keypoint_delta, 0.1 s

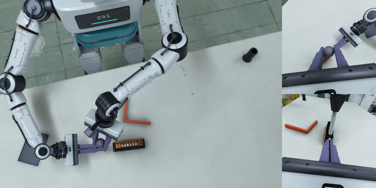R -161 1222 108, 89 44 10, 11 0 -99, 3. L -148 1046 105, -19 90 -40, -90 0 44, 35. Base. Camera 1278, 1 96 28, 100 -1 0

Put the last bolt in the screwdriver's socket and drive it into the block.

R502500501500501495499501504 L500499501508500495491500503 B500500500
